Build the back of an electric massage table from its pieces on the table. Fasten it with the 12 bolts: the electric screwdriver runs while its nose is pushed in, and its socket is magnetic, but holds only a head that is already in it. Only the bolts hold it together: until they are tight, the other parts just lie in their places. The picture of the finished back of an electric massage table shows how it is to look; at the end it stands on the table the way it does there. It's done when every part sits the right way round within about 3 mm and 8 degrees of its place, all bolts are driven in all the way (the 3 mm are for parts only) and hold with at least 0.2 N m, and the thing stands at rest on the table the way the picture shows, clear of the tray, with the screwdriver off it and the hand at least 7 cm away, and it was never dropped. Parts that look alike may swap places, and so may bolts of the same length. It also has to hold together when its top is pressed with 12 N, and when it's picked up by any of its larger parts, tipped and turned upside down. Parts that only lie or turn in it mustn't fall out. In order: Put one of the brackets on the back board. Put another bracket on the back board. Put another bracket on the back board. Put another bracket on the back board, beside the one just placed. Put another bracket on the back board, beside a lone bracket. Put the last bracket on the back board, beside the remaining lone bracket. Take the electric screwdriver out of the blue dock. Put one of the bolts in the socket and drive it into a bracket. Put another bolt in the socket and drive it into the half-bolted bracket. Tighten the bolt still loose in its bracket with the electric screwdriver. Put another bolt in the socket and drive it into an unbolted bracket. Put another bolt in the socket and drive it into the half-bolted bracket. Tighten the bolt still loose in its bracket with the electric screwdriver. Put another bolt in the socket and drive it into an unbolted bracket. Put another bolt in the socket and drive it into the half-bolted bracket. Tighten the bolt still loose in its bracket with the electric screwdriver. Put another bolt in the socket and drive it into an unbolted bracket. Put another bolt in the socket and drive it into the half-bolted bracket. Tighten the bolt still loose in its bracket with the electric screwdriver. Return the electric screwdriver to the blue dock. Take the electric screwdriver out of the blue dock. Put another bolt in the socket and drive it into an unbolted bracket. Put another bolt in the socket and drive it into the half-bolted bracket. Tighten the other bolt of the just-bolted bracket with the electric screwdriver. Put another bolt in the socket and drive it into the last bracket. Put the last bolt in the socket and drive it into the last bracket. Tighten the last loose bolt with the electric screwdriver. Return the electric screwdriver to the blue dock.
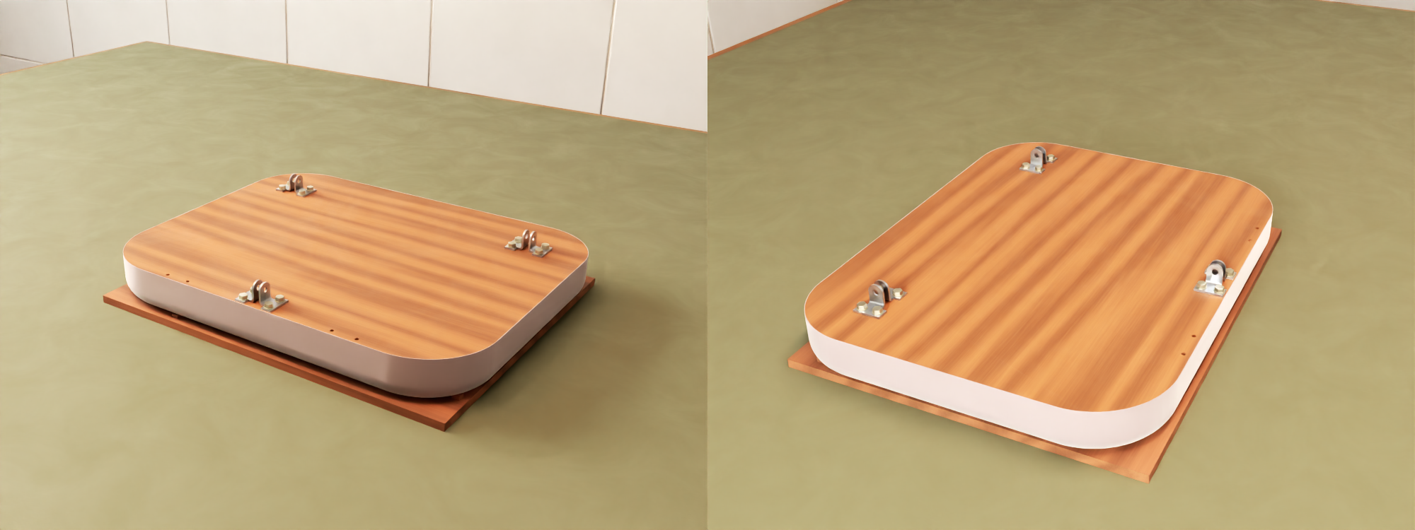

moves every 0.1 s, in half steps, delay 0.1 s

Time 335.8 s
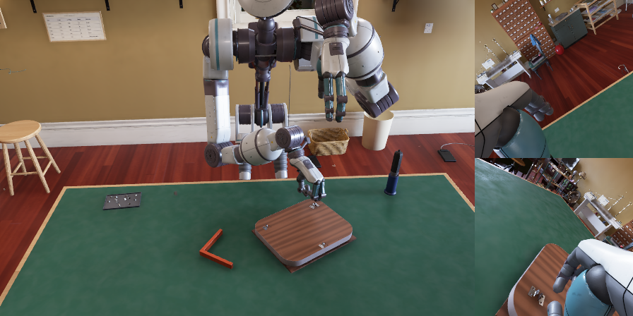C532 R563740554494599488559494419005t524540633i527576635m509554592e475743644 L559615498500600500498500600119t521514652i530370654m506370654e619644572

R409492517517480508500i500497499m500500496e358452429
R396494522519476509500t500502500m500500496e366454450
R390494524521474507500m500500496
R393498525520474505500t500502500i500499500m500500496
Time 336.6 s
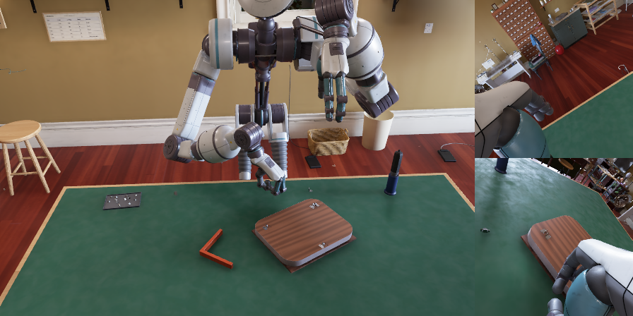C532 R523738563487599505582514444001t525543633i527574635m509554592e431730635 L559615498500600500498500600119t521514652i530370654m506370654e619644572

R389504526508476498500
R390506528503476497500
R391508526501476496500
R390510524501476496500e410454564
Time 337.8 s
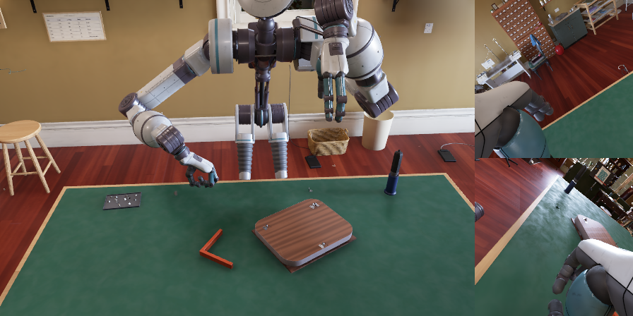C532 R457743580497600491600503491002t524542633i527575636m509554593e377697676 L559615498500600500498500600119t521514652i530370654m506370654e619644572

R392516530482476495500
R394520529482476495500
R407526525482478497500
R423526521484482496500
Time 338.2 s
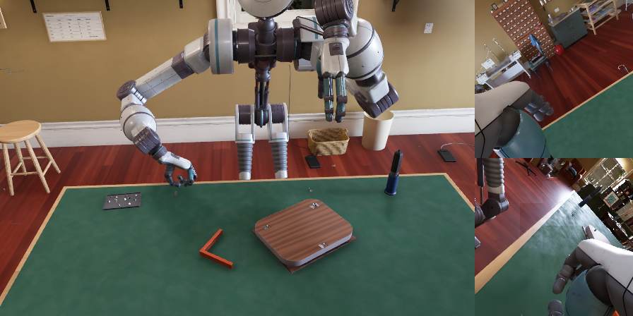C532 R435746585504597477600498508002t524542633i527575636m509554593e372689694 L559615498500600500498500600119t521514652i530370654m506370654e619644572

R446524515489488497500
R467520509494492500500
R485512504
hold
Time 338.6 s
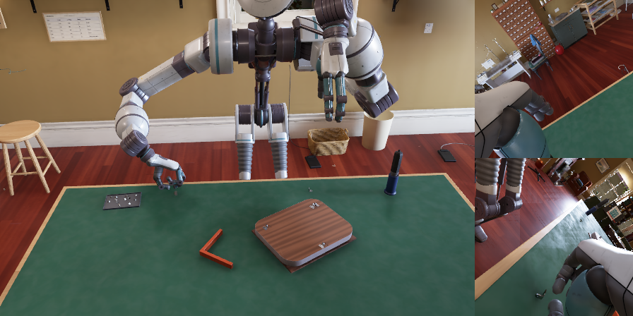C532 R426751588508595470599496516002t524542633i527575636m509554593e373689703 L559615498500600500498500600119t521514652i530370654m506370654e619644572

hold
R502502499500500500500
hold
R500500500
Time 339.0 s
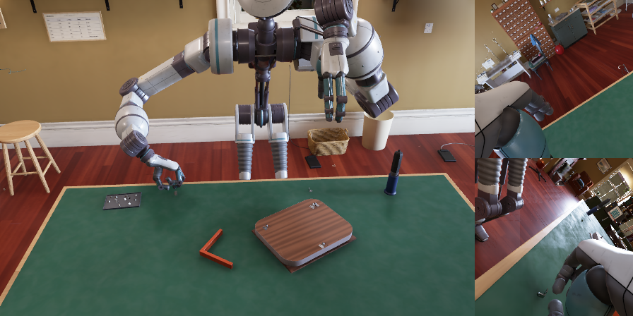C532 R425751588508595470599497516002t524542633i527575636m509554593e373689703 L559615498500600500498500600119t521514652i530370654m506370654e619644572

hold
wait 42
R501502502
R503504503500498500500
R507508509
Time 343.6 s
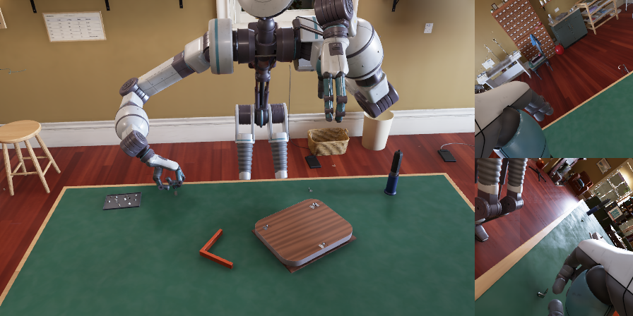C532 R425751588508595470599497516002t524542633i527575636m509554593e373689703 L559615498500600500498500600119t521514652i530370654m506370654e619644572

R507514511500498500500
R508520512500498500500
R507524511498496501500
R505524509
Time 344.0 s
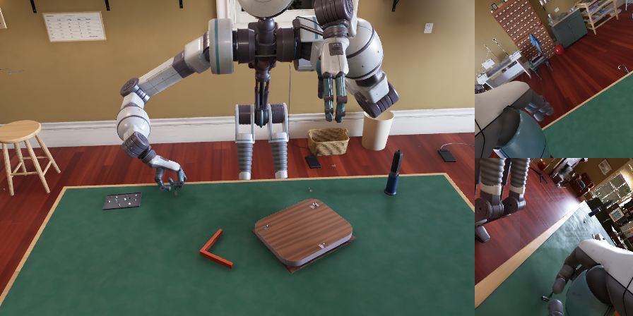C532 R427753590508595470598497518002t524542633i527575636m509554593e374690704 L559615498500600500498500600119t521514652i530370654m506370654e619644572

R502522506
R501518502
R500512500
R500506500t500504500i500496500
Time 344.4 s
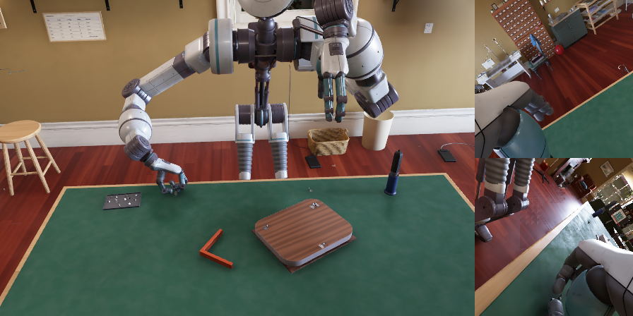C532 R428758591509595470598497519002t524542633i527575636m509554593e375691705 L559615498500600500498500600119t521514652i530370654m506370654e619644572

Rt500506500i500495500
Ri500495500
Rt500504500i500495500
R500502500t500503500i500495500
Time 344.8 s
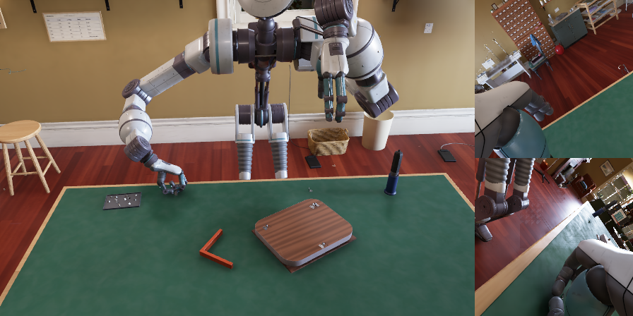C532 R428759591509595470598497519000t524547633i527570636m509554593e375691705 L559615498500600500498500600119t521514652i530370654m506370654e619644572

Rt500504500
Rt500500499i500499499
Rt501500499i501499499m500500497
Rt501502499i501497499m500499496
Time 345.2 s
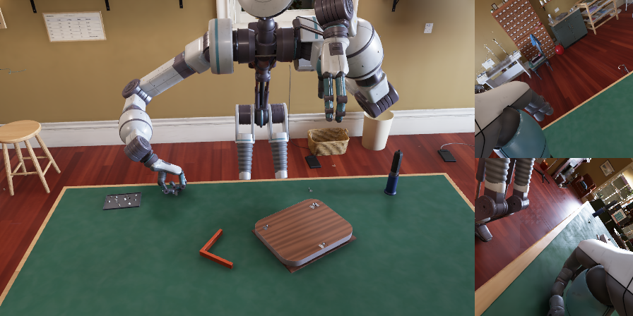C532 R428759591509595470598497519000t524549633i528567635m509554593e375691705 L559615498500600500498500600119t521514652i530370654m506370654e619644572

hold
Rm500500496
Rt500502499i500498499
Rm500501497
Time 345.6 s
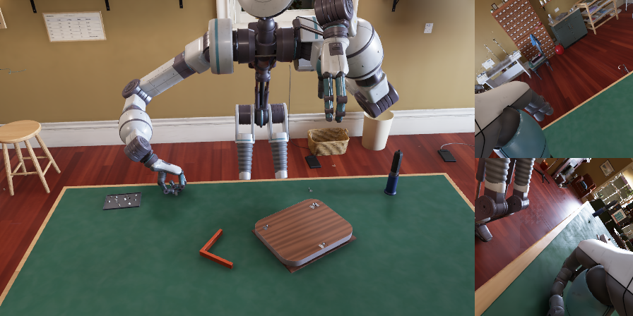C532 R428759591509595470598497519000t524549633i528566636m509554587e375691705 L559615498500600500498500600119t521514652i530370654m506370654e619644572

hold
R500500500502500501500
R500500500507500502500
R499498498513500503500
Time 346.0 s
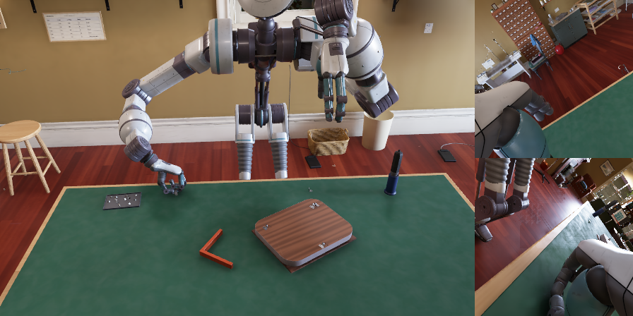C532 R428759591508595470598497519000t524549633i528566635m509555586e375691705 L559615498500600500498500600119t521514652i530370654m506370654e619644572

R501494496519500503500
R500492494524504504500
R500492494528510505500
R501494496530514504500
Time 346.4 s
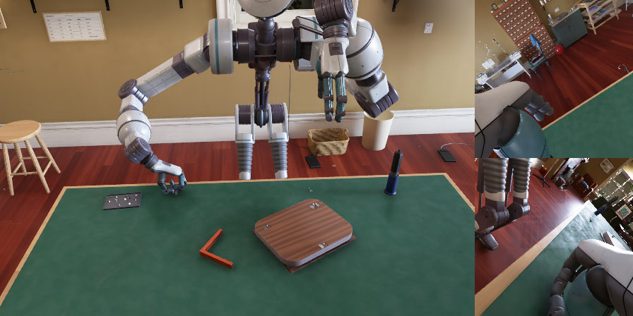C532 R428758591506598482598497518000t524549633i528566635m509555586e372688697 L559615498500600500498500600119t521514652i530370654m506370654e619644572

R501494496528520503500
R499494496525524501500
R497496497525526501500
R499498496527526499500
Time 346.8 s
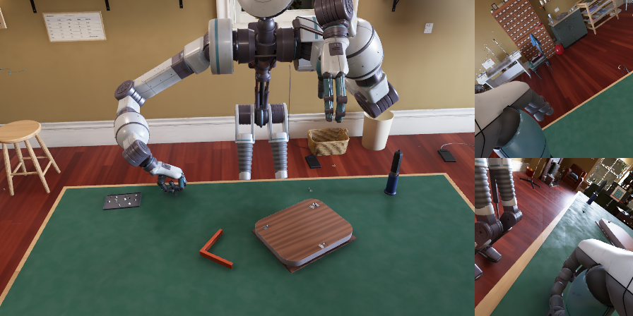C532 R427757591503600502600497504000t524549633i528566635m509555586e370687690 L559615498500600500498500600119t521514652i530370654m506370654e619644572

R499498496526528497500t501502499
R499498496524528498500
R497498497524528498500
R497500497526526495500
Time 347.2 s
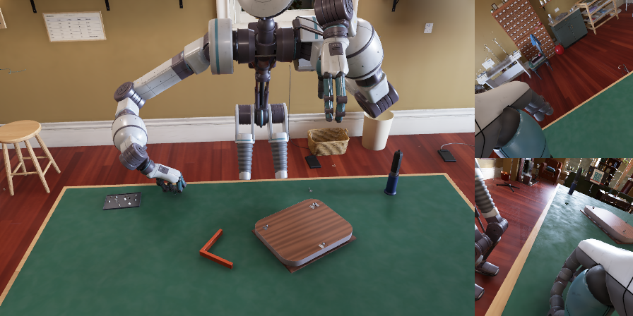C532 R427756591506597521598498482000t524549633i528566635m509555586e371688686 L559615498500600500498500600119t521514652i530370654m506370654e619644572

R498500499525526491500
R496502499523528492500
R496502499523528492500
R498502499522526490500
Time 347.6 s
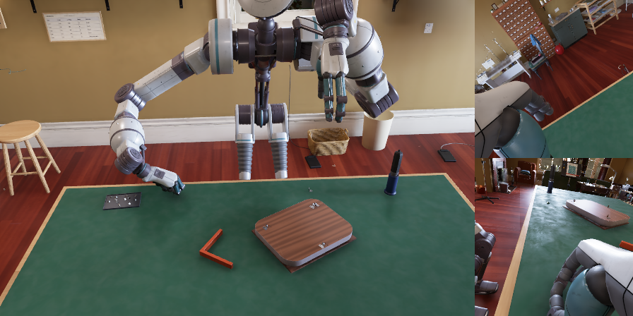C532 R427756591517592536593497463000t524549633i528566635m509555586e372690685 L559615498500600500498500600119t521514652i530370654m506370654e619644572

R498502499522526488500
R496502499522528488500
R496504499522528488500
R496504499521526486500
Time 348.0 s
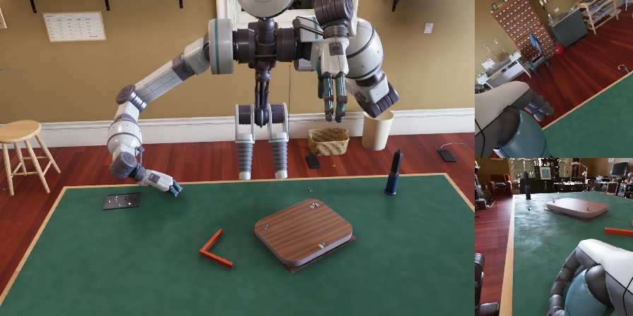C532 R427756591532583545584497445000t524549633i528566635m509555586e373692687 L559615498500600500498500600119t521514652i530370654m506370654e619644572

R496506499521526484500
R496506501519526485500
R496506501515524486500
R499502502511518489500
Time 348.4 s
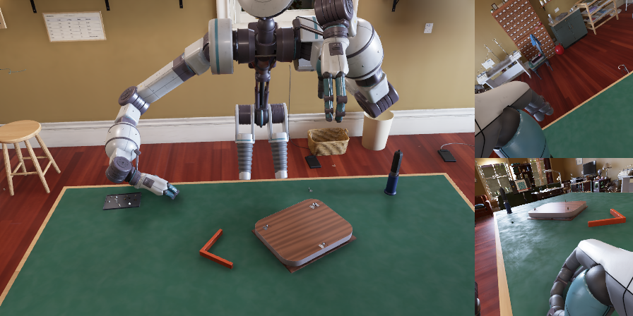C532 R427756591547573549573498432000t524549633i528566635m509555586e375694689 L559615498500600500498500600119t521514652i530370654m506370654e619644572

R498502501508512492500
R500502500505506495500t500501500i500499500
Rt499500500i500499500
Rt500499500i500501500
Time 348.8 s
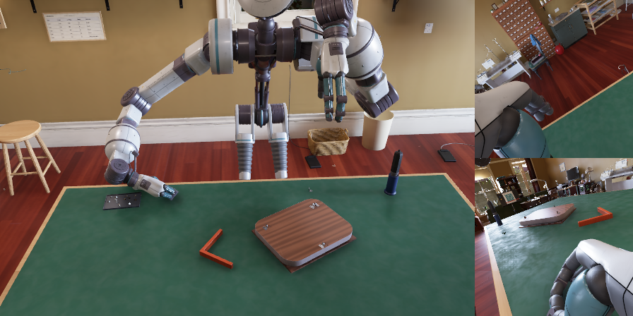C532 R427756591557567548566497425000t524549633i528566636m509555585e376696691 L559615498500600500498500600119t521514652i530370654m506370654e619644572

hold
Rt500498500i500502500
Rt500498500i500502500
Rt500495500i499506500m500500501
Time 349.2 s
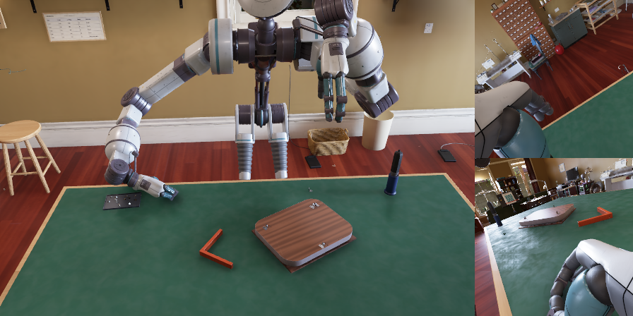C532 R427757591557567548566497425000t524548633i528567635m509555585e376696691 L559615498500600500498500600119t521514652i530370654m506370654e619644572

Rt500492500i498509500m500500504
Ri499508500m500500505
Rm500500505
Ri500502500
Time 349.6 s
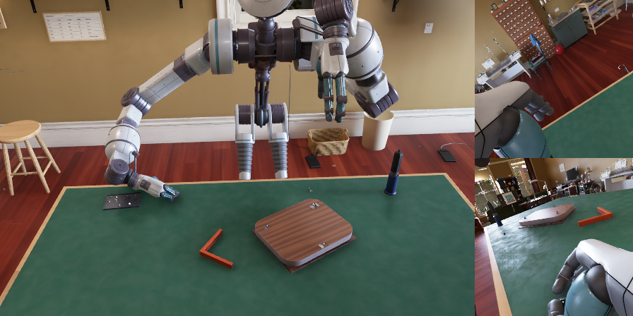C532 R427757591557567548566497425005t524540633i527576635m509554590e376696691 L559615498500600500498500600119t521514652i530370654m506370654e619644572

Rm500500502
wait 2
R500498500
R500492500
R500486500502500501500t500498500i499501500
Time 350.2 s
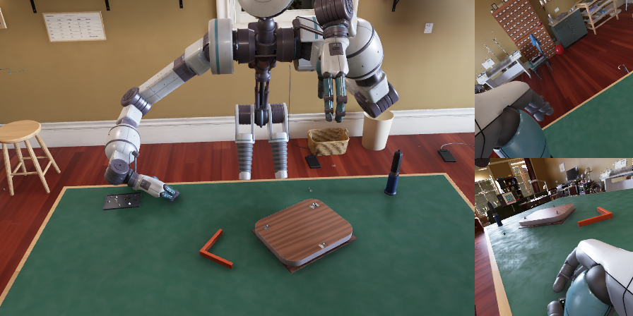C532 R427756591557567548566497425006t524539633i527577635m509554592e376696691 L559615498500600500498500600119t521514652i530370654m506370654e619644572

R500480500505500505500
R501476498509500512500i500501500
R501474498518500522500
R503476497524502529500
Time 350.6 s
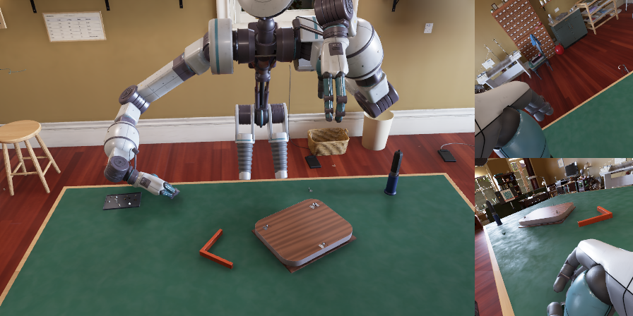C532 R427753591554567550566503425008t524538633i526578636m509554592e374693690 L559615498500600500498500600119t521514652i530370654m506370654e619644572

R501484498524504533500
R501490498522504533500
R502490499520506534500
R501490498518508535500
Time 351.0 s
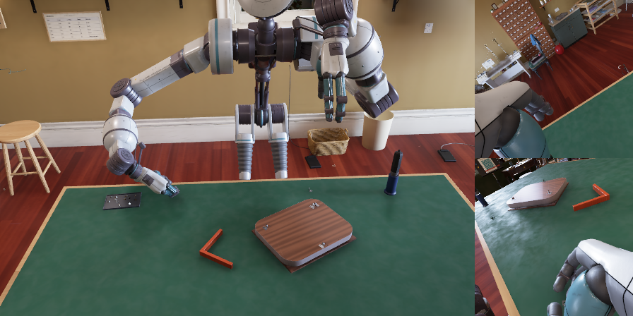C532 R427749591539568562560533427009t524537633i526579635m509554592e366679682 L559615498500600500498500600119t521514652i530370654m506370654e619644572

R502492499516508535500
R500492500514510536500
R499492502510512537500
R497494503508514537500
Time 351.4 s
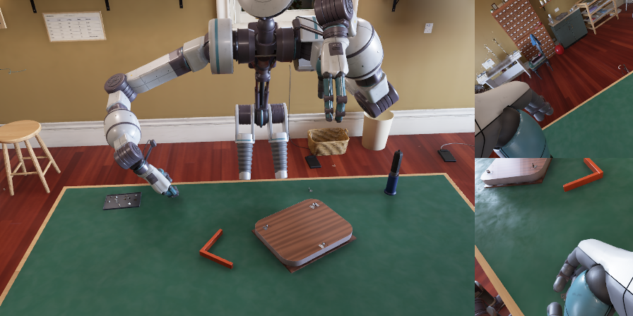C532 R426748592526568568544554429009t524537633i526579635m509554592e363671677 L559615498500600500498500600119t521514652i530370654m506370654e619644572

R499496502506514538500
R497496503504516536500
R497498503499518535500
R497500505497518534500
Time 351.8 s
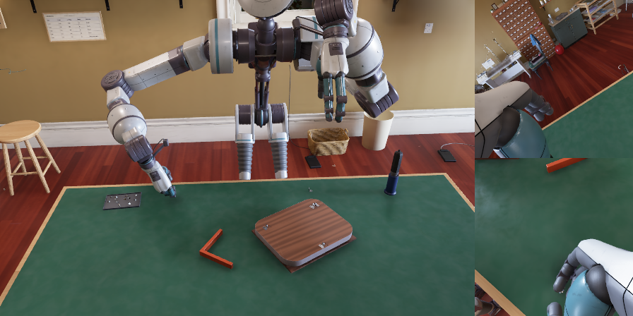C532 R425747593516571569520566428009t524537633i526579635m509554592e362667675 L559615498500600500498500600119t521514652i530370654m506370654e619644572

R497500505495518535500
R497502505493520533500
R497504505490522532500
R497506505486522531500
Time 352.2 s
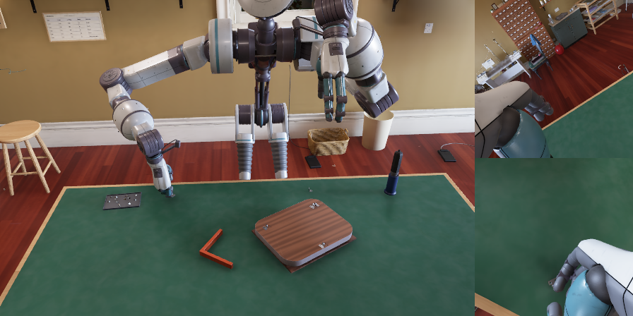C532 R424747593509575565497566425009t524537633i526579635m509554592e362666674 L559615498500600500498500600119t521514652i530370654m506370654e619644572

R497506505483522529500
R500504506481522528500
R500504506478522527500
R500506506478522525500
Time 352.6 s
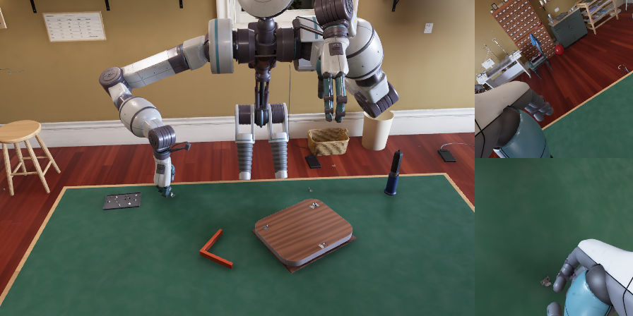C532 R423749594501584554468551420009t524537633i526579635m509554592e361665676 L559615498500600500498500600119t521514652i530370654m506370654e619644572

R500506506475522521500
R501506504479516516500
R501502504490508509500
hold
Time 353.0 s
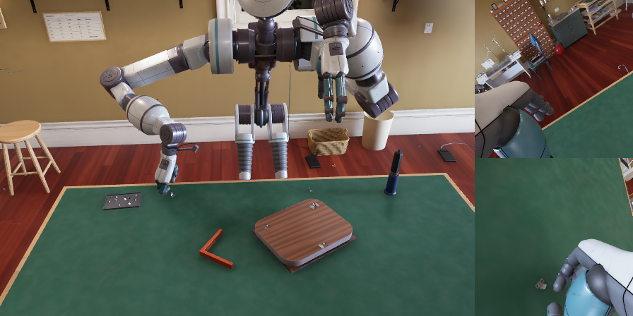C532 R423750594496591541452535419009t524537633i526579635m509554592e361666677 L559615498500600500498500600119t521514652i530370654m506370654e619644572

hold
hold
R500502500496502501500
R499504502488510508500
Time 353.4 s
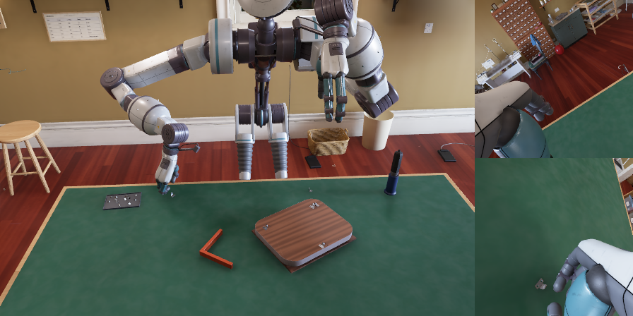C532 R423750594495592540451533419009t524537633i526579635m509554592e362667678 L559615498500600500498500600119t521514652i530370654m506370654e619644572

R500504506477518513500
R502506508471520514500
R502506506467520515500
R502508506466520513500
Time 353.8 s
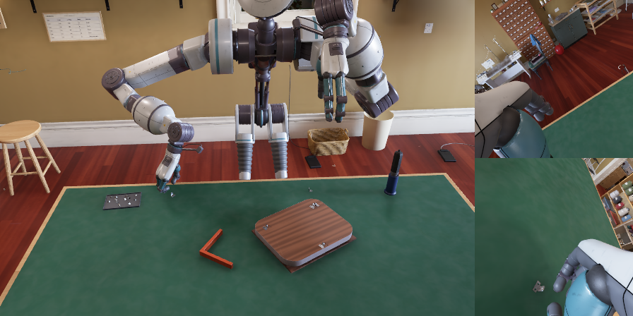C532 R423751595492596526440516422009t524537633i526579635m509554592e362668680 L559615498500600500498500600119t521514652i530370654m506370654e619644572

R502508506468518511500
R502508506474514509500
R501504504479510508500
R501502502
